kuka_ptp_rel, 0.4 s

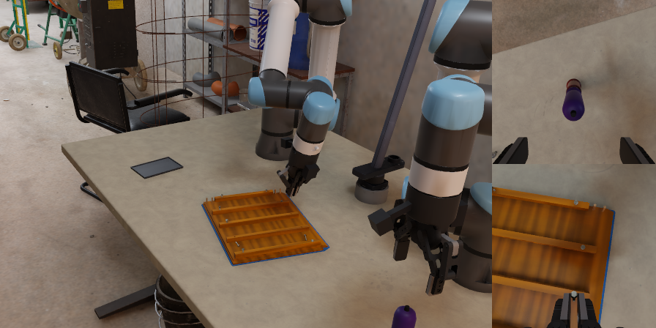R joints 48 14 110 111 101 -36, 308 -13 865, -2 -29 -96, -100 9 0, 6. L joints -33 0 98 98 90 -49, 542 577 1054, 0 0 -100, -27 -96 0, 84. Camera 1157 989 1547, -51 -75 -43, -83 55 4

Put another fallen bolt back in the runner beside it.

R: PTP_REL {A1 2.95, A2 9.61, A3 -14.18, A4 -20.48, A5 4.58, A6 10.89}
R: GRIP(6.0)
